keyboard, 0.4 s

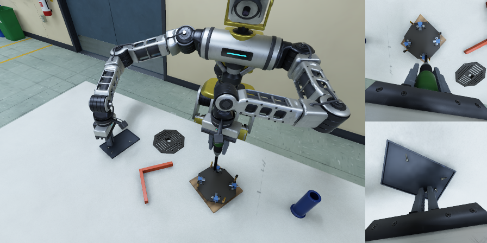R -290 640 546, -4 100 0, -8 -1 -100, 9. L 139 503 414, 6 100 -2, -88 6 48, 36. Base. Camera 658, 3 68 73, 100 -4 0

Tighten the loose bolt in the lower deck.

R> f1 s1 x3 L> x10
